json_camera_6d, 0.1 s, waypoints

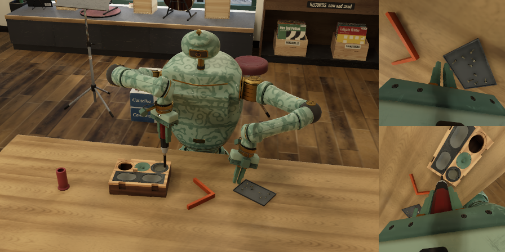R -96 44 1623, -1 86 50, -68 -38 63, 31. L 192 219 1689, -25 92 31, 96 21 16, 8. Base. Camera 1089, 1 -87 -50
{"right": {"position": [-0.096, 0.044, 1.623], "rotation": [-0.734, 0.336, -0.591, -0.679, -0.376, 0.630], "gripper": 0.031}, "left": {"position": [0.192, 0.219, 1.689], "rotation": [-0.081, -0.342, 0.936, 0.964, 0.210, 0.160], "gripper": 0.008}, "base": [0.000, 0.000, 0.000]}

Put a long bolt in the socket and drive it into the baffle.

{"right": {"position": [-0.108, 0.049, 1.621], "rotation": [-0.732, 0.338, -0.591, -0.681, -0.368, 0.633], "gripper": 0.021}, "left": {"position": [0.211, 0.228, 1.683], "rotation": [0.118, -0.254, 0.960, 0.989, 0.119, -0.090], "gripper": 0.009}, "base": [0.000, 0.000, 0.000]}
